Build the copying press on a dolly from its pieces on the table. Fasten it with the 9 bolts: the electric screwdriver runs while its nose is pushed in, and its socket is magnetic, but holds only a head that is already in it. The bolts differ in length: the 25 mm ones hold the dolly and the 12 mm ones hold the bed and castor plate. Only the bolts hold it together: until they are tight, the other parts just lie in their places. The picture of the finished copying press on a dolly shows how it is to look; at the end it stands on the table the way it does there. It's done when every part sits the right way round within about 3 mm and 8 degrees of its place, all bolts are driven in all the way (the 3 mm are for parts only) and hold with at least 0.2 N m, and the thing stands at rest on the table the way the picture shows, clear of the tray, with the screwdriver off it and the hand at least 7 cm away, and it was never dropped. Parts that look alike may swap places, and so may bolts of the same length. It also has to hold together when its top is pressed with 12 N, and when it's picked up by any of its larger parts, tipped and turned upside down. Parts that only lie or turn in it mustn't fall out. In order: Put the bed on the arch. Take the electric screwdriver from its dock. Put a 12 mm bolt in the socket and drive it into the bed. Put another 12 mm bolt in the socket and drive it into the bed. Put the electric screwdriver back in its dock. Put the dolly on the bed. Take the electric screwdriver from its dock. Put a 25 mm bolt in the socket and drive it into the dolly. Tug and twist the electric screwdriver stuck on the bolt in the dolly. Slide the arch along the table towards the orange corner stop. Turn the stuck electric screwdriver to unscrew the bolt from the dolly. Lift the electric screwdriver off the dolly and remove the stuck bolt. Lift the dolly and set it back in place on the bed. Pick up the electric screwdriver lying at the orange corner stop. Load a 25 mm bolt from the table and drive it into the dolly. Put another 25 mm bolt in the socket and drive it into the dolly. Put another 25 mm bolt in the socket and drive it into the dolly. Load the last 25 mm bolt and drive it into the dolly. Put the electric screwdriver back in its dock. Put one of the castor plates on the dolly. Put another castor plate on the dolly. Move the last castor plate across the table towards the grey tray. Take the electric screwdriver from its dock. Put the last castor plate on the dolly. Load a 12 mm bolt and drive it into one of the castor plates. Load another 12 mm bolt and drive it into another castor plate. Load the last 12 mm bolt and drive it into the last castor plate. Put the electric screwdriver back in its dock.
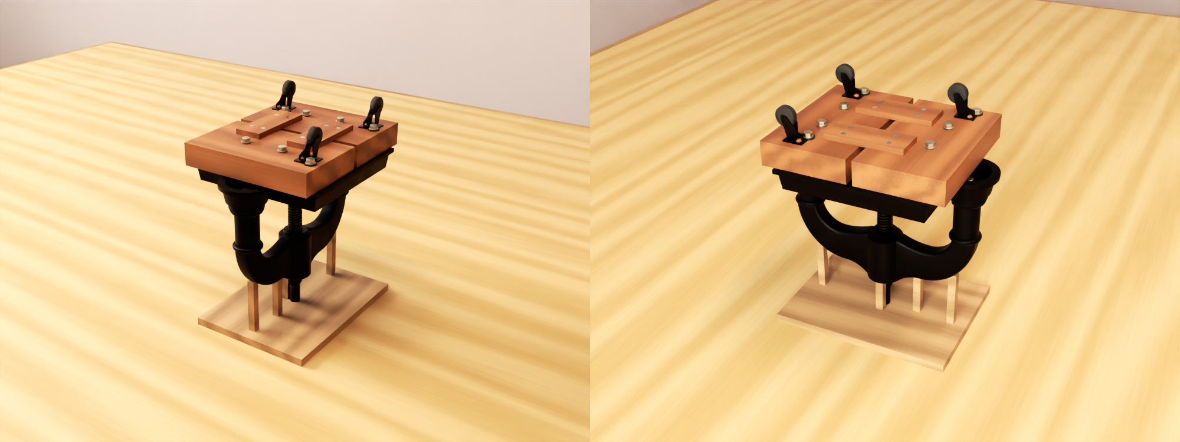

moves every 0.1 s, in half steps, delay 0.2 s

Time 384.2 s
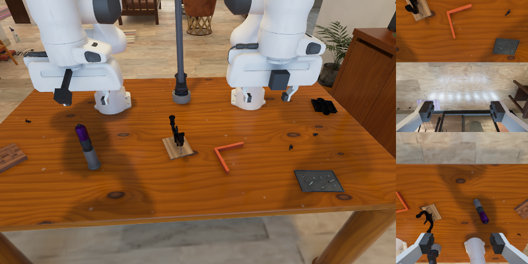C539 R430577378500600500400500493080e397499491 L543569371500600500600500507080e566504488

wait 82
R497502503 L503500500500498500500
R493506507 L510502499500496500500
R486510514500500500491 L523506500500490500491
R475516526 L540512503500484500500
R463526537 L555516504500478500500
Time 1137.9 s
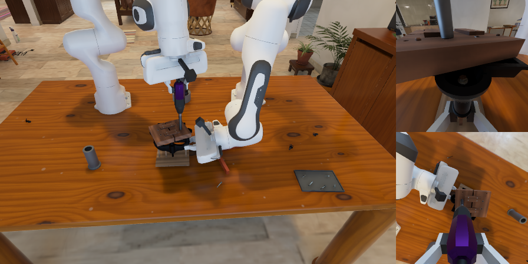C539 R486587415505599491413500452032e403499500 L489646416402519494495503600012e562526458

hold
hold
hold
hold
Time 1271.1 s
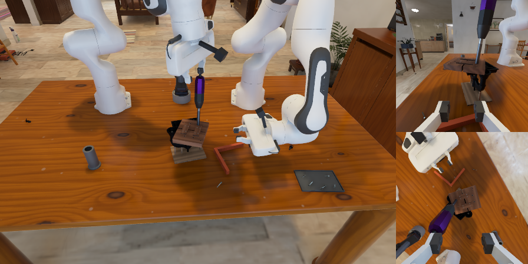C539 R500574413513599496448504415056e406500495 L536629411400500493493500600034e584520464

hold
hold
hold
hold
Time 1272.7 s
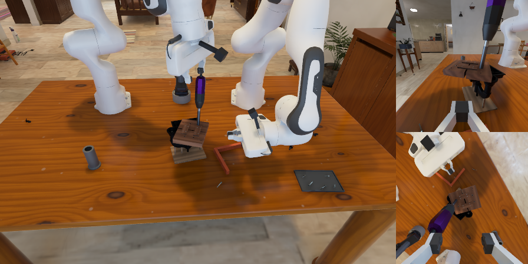C539 R500574413513599496448504415056e406500495 L527628409400500494494500600000e580520464

L465496490
L465496490500502500500
L465496490
L466496492
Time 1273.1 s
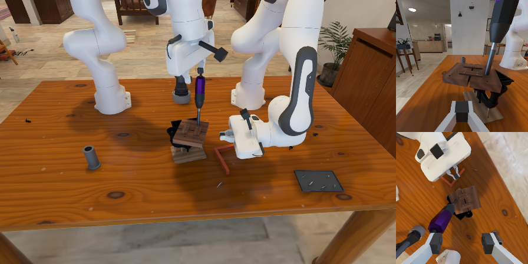C539 R500574413513599496448504415056e406500495 L520627406400500496496500600000e578520463

L469498492
L473498493500500500500
L477498497
L483500500
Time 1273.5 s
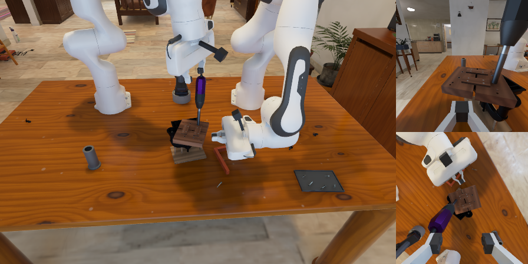C539 R500574413513599496448504415056e406500495 L513626405400500496496500600000e576521462

L487500501
L489500503500502500500
L487500501499504499500
L489502500500506500500
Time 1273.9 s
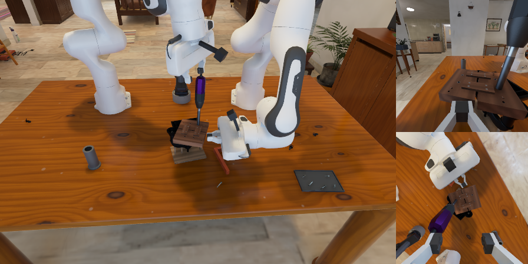C539 R500574413513599496448504415056e406500495 L509626405400500497497500600000e574521462

L489500500500508500500
L489500500500512500500
L486500500500514500500
L489502500500514500500
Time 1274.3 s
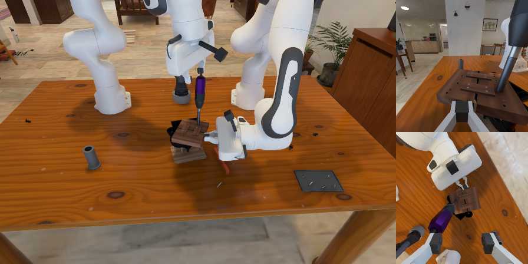C539 R500574413513599496448504415056e406500495 L507626405400500503503500600000e573522461

L489500500500512500500
L489500500500512500500
L487500501500514500500
L487500501500514500500
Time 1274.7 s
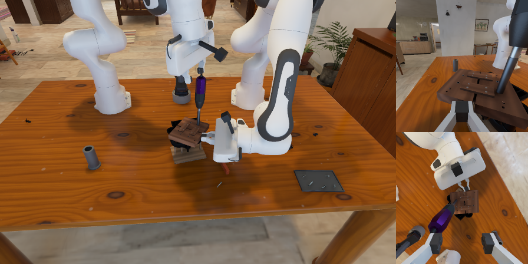C539 R500574413513599496448504415056e406500495 L504627405401500513513500599000e573525459

L486500503500514500500
L484500504500514500500
L484500504500514500500
L484500507500516500500
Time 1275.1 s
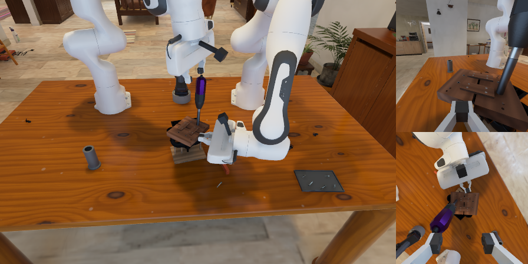C539 R500574413513599496448504415056e406500495 L503626405403500522522500597000e572526457

L483500509500516500500
L483500509500516500500
L485500510500516500500
L485500510500516500500
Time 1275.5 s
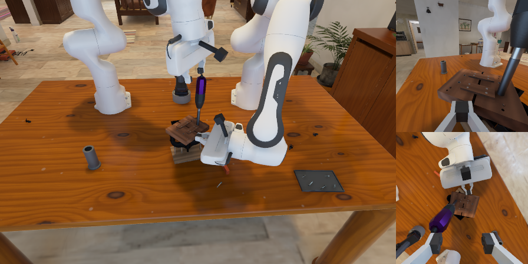C539 R500574413513599496448504415056e406500495 L500626405406501533533500594000e571529455

L485502510501516501500
L485502510500514503500
L486502511499512501500
L487502513500510500500
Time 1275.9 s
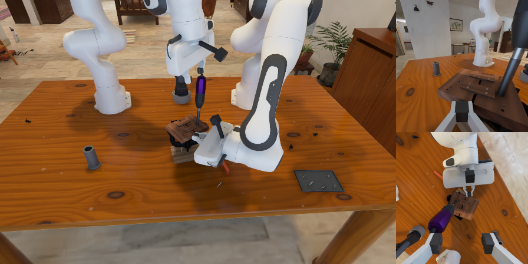C539 R500574413513599496448504415056e406500495 L498626406410500544544500590000e569532453

L490502510501508501500
hold
L499502504500502500500
L504502499
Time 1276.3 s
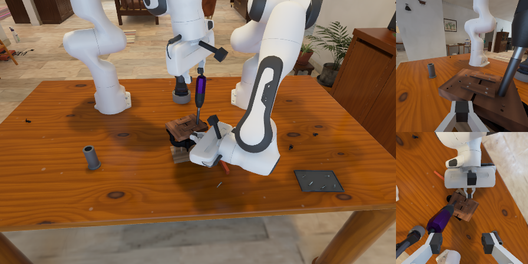C539 R500574413513599496448504415056e406500495 L497626407413500550550501587000e568534452

L511500491
L523500486
L528502480
L527502481
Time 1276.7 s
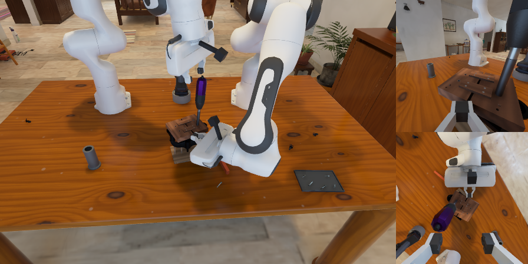C539 R500574413513599496448504415056e406500495 L498626406414500550550500586000e568534451

L524500484
L523498486
L518498490
L513500493
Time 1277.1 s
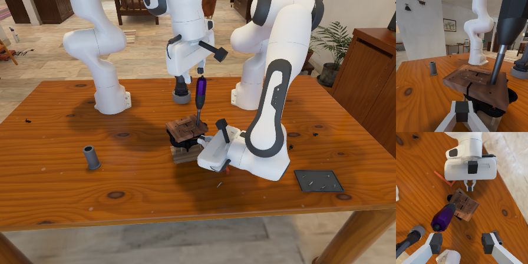C539 R500574413513599496448504415056e406500495 L504627402413500550550500587000e571536450

L507500496
L503500497
hold
hold
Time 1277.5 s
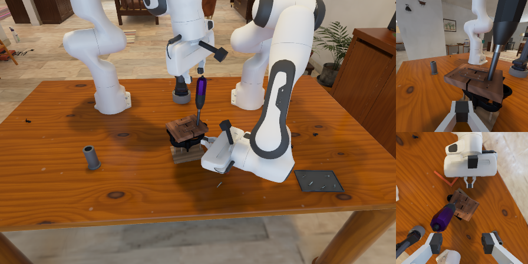C539 R500574413513599496448504415056e406500495 L506627401414500550550500586000e572537450

hold
hold
hold
hold
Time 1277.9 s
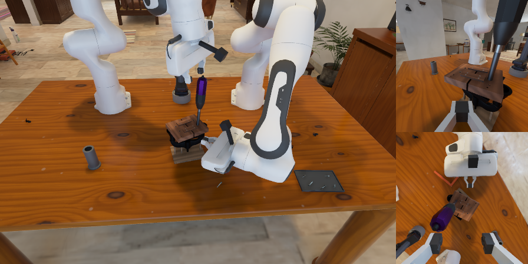C539 R500574413513599496448504415056e406500495 L506626401414500550550500586000e572537450

hold
hold
hold
hold
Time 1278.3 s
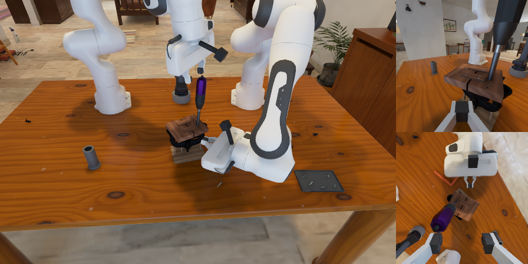C539 R500574413513599496448504415056e406500495 L506626401414500550550500586000e572537450

hold
hold
hold
hold
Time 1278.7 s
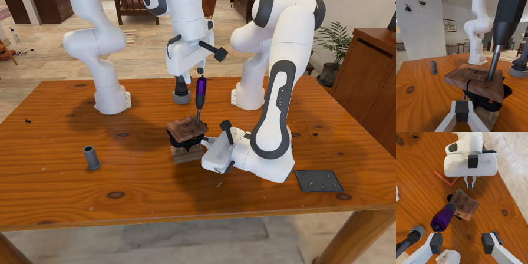C539 R500574413513599496448504415056e406500495 L506627401414500550550500586000e572537450

hold
hold
hold
hold
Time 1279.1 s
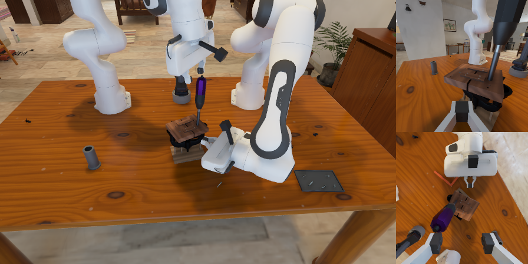C539 R500574413513599496448504415056e406500495 L506626401414500550550500586000e572537450

hold
hold
hold
hold
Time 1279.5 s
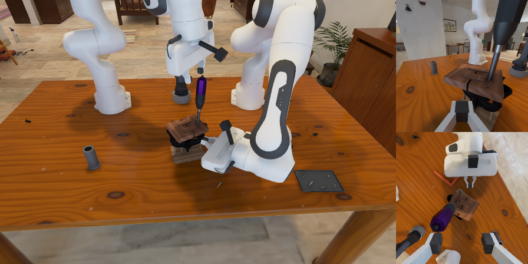C539 R500574413513599496448504415056e406500495 L506626401414500550550500586000e572537450

hold
hold
hold
hold
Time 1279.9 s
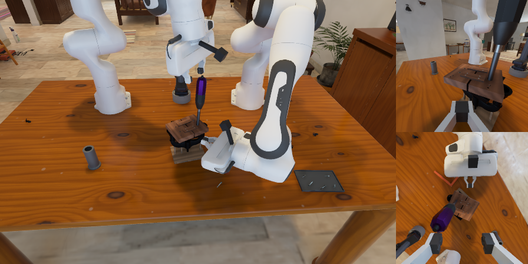C539 R500574413513599496448504415056e406500495 L506626401414500550550500586000e572537450

hold
hold
hold
hold
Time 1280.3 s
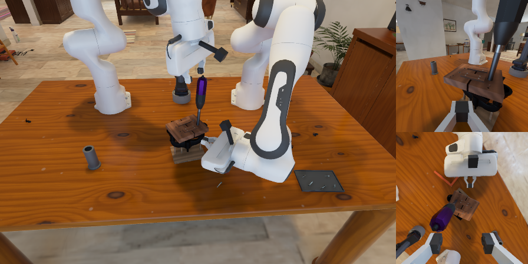C539 R500574413513599496448504415056e406500495 L506626401414500550550500586000e572537450

hold
hold
hold
hold
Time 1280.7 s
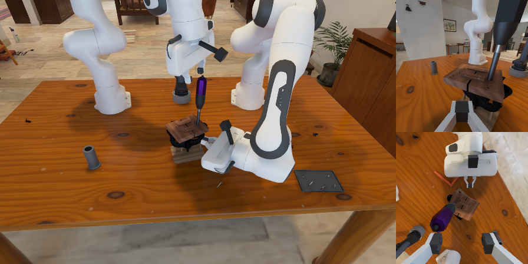C539 R500574413513599496448504415056e406500495 L506626401414500550550500586000e572537450

hold
hold
hold
hold
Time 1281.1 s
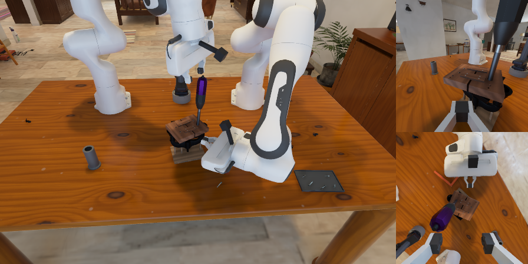C539 R500574413513599496448504415056e406500495 L506626401414500550550500586000e572537450

hold
hold
hold
hold
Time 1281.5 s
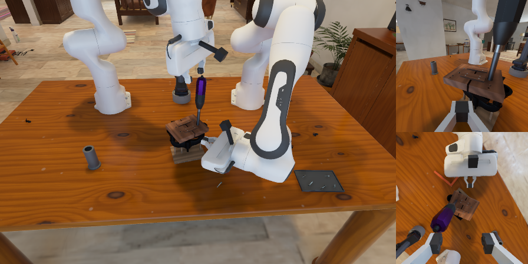C539 R500574413513599496448504415056e406500495 L506626401414500550550500586000e572537450

hold
hold
hold
hold
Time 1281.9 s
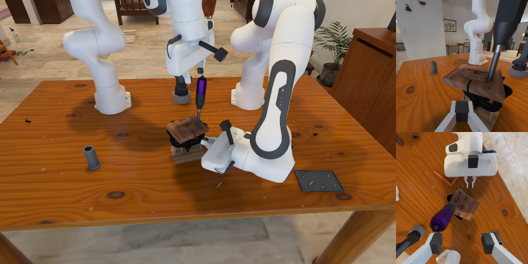C539 R500574413513599496448504415056e406500495 L506626401414500550550500586000e572537450

hold
hold
hold
hold
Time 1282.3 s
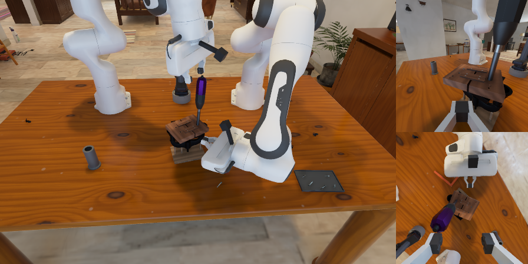C539 R500574413513599496448504415056e406500495 L506626401414500550550500586000e572537450

hold
hold
hold
hold
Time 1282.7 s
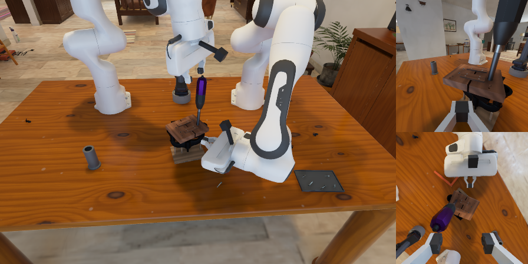C539 R500574413513599496448504415056e406500495 L506626401414500550550500586000e572537450

hold
hold
hold
hold
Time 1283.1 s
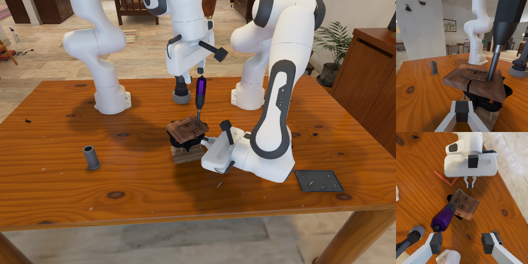C539 R500574413513599496448504415056e406500495 L506626401414500550550500586000e572537450

hold
hold
hold
hold
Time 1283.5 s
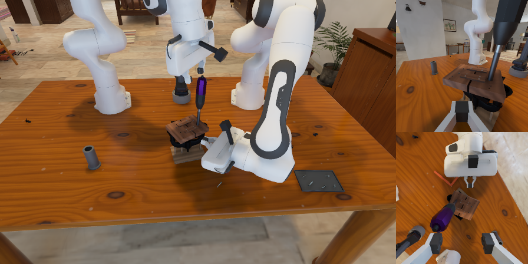C539 R500574413513599496448504415056e406500495 L506626401414500550550500586000e572537450

hold
hold
hold
hold
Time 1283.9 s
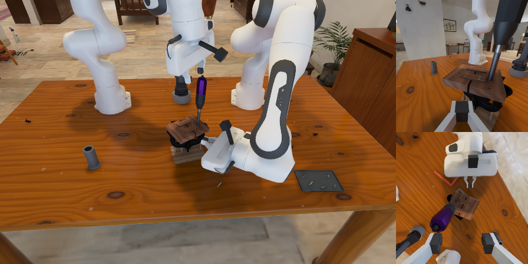C539 R500574413513599496448504415056e406500495 L506626401414500550550500586000e572537450

hold
hold
hold
hold
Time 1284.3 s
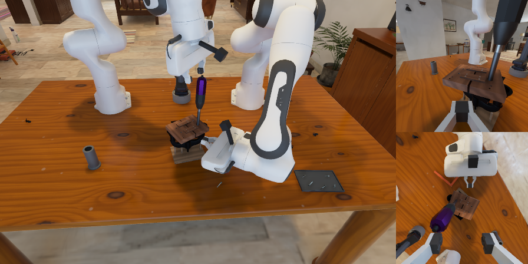C539 R500574413513599496448504415056e406500495 L506626401414500550550500586000e572537450

hold
hold
hold
hold
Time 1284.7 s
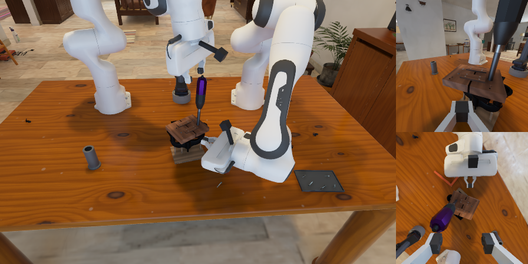C539 R500574413513599496448504415056e406500495 L506626401414500550550500586000e572537450

hold
hold
hold
hold
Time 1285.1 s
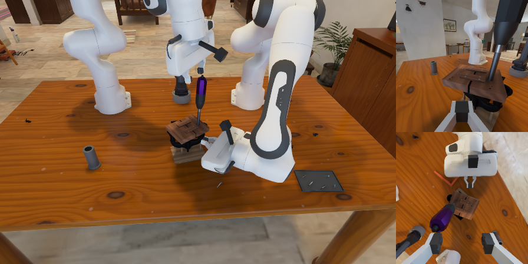C539 R500574413513599496448504415056e406500495 L506626401414500550550500586000e572537450

hold
hold
hold
hold
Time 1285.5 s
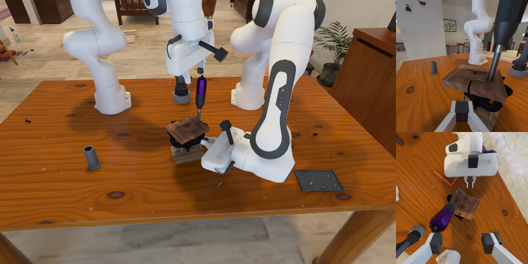C539 R500574413513599496448504415056e406500495 L506626401414500550550500586000e572537450

hold
hold
hold
hold
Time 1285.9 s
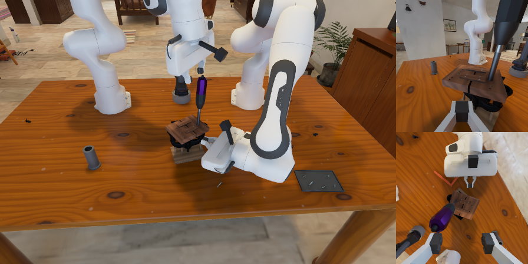C539 R500574413513599496448504415056e406500495 L506626401414500550550500586000e572537450

hold
hold
hold
hold
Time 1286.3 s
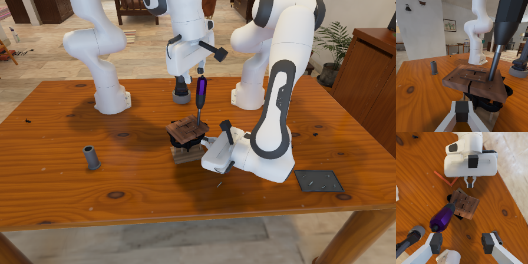C539 R500574413513599496448504415056e406500495 L506626401414500550550500586000e572537450

hold
hold
hold
hold
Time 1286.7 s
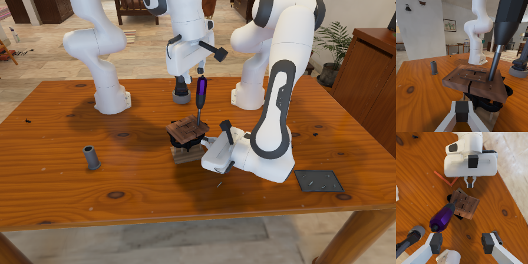C539 R500574413513599496448504415056e406500495 L506626401414500550550500586000e572537450

hold
hold
hold
hold
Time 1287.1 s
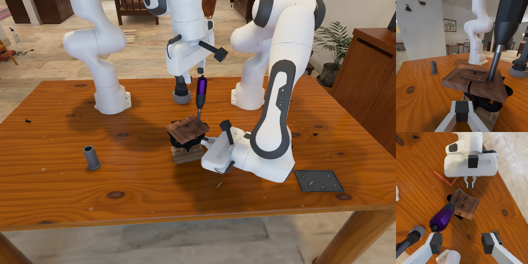C539 R500574413513599496448504415056e406500495 L506626401414500550550500586000e572537450

hold
hold
hold
hold
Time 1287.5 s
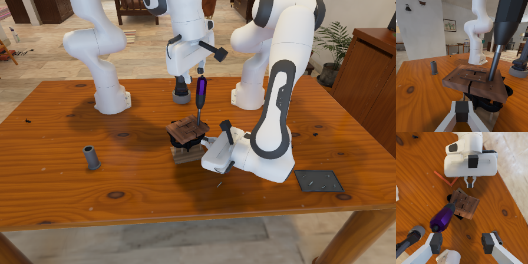C539 R500574413513599496448504415056e406500495 L506626401414500550550500586000e572537450

hold
hold
hold
hold
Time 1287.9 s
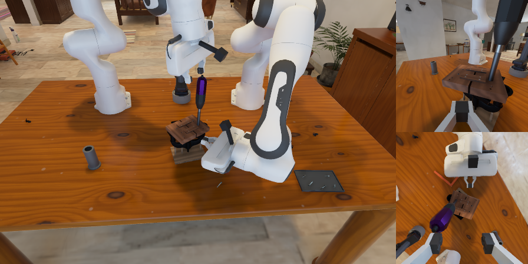C539 R500574413513599496448504415056e406500495 L506626401414500550550500586000e572537450

hold
hold
hold
hold
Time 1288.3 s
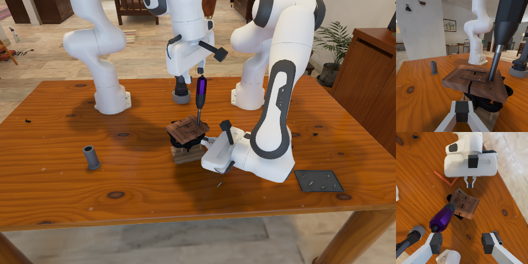C539 R500574413513599496448504415056e406500495 L506626401414500550550500586000e572537450

hold
hold
hold
hold
